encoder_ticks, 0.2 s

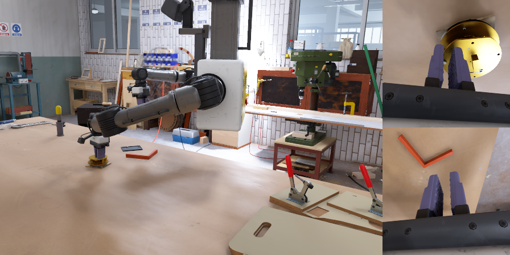R joints 87 60 -83 106 95 -97 66, 489 -330 264, -8 3 -100, -34 -94 0, 14. L joints 71 9 -88 67 73 -82 -67, 587 1 65, 0 0 -100, 82 -58 0, 11. Torso joints 315. Base. Camera -160 1422 557, 20 -95 -22, -98 -21 1
3041,2732,1108,3249,3123,941,2796,14,2856,2148,1050,2806,2880,1116,1291,11,315,0,0,2048

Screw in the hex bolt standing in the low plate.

3040,2732,1108,3249,3123,941,2796,14,2846,2158,1063,2829,2865,1106,1597,10,316,0,0,2048
